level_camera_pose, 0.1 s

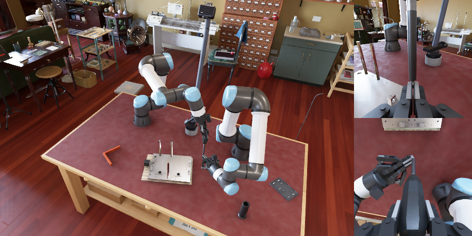R 184 913 1049, 33 94 -4, 9 1 100, 32. L 196 1106 1027, -42 13 90, 91 0 42, 2. Camera 1252, 1 61 79, 100 -2 0
R546728512533594496509501600032 L549776507458513590591500542002

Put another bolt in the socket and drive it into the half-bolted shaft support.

R546729512533594496509501600022 L549776507458512590591500542000
